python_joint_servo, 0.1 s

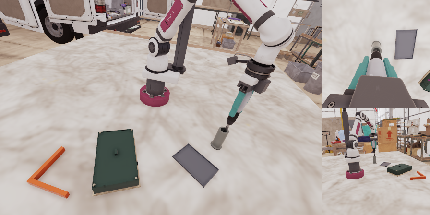R joints -55 27 91 -20 72 -13, 246 348 956, 1 0 -100, 74 -67 0, 34. Camera 697 155 1258, -78 -12 -62, -23 97 10
arm.servo_j([-0.958, 0.468, 1.593, -0.352, 1.259, -0.227])
arm.gripper.move(0.034)

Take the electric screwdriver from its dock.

arm.servo_j([-0.957, 0.430, 1.508, -0.406, 1.414, -0.282])
arm.gripper.move(0.000)
